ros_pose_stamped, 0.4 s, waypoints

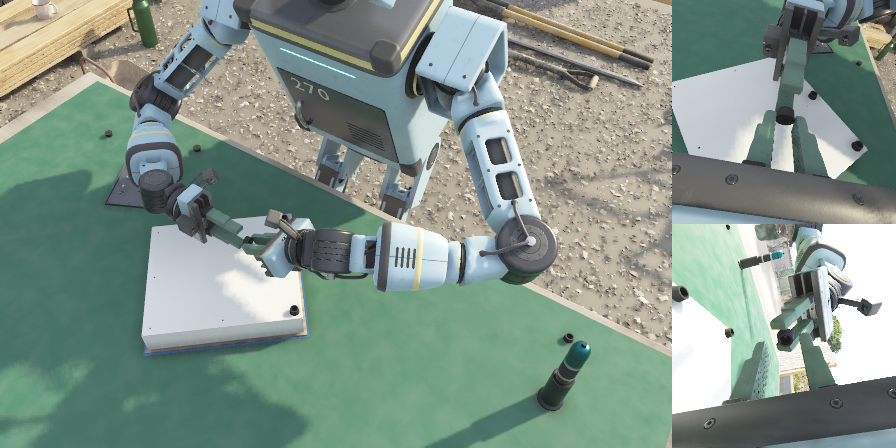R 436 -2 940, 0 100 0, 0 0 100, 33. L 436 41 941, 0 -87 -50, -100 0 -1, 18. Base. Camera 937 558 1819, -54 -36 -76, -55 83 0
right_pose: {position: {x: 0.4355, y: -0.0023, z: 0.9399}, orientation: {x: -0.002, y: -0.708, z: -0.706, w: 0.000}}
right_gripper: {position: 0.0330}
left_pose: {position: {x: 0.4356, y: 0.0407, z: 0.9415}, orientation: {x: 0.612, y: -0.613, z: 0.355, w: 0.351}}
left_gripper: {position: 0.0185}
base: {forward: 0.0000, left: 0.0000, turn_left: 0.000}

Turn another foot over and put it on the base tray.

right_pose: {position: {x: 0.4353, y: 0.0168, z: 0.9406}, orientation: {x: -0.001, y: -0.709, z: -0.705, w: 0.000}}
left_pose: {position: {x: 0.4356, y: 0.0409, z: 0.9413}, orientation: {x: 0.612, y: -0.612, z: 0.355, w: 0.352}}
left_gripper: {position: 0.0001}
base: {forward: -0.0002, left: 0.0002, turn_left: 0.000}
